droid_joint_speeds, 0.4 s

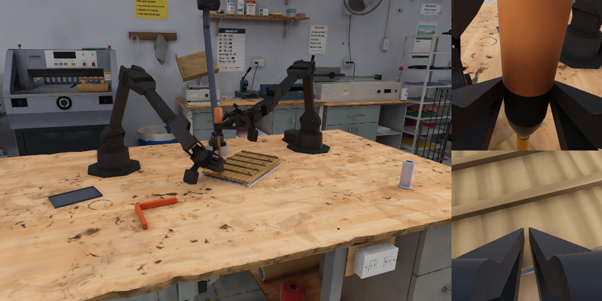R joints 37 25 106 61 57 -118, 320 -91 798, -33 67 -67, 90 44 0, 4. L joints 60 17 100 99 30 69, 260 -81 955, -3 -95 -33, -100 3 0, 30. Camera 1417 -471 1230, -90 33 -29, 34 94 1

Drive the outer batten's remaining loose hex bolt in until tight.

[0.00, 0.01, 0.00, 0.02, -0.02, -0.01, 0.95, 0.09, 0.06, -0.06, 0.01, 0.00, -0.01, 0.70]
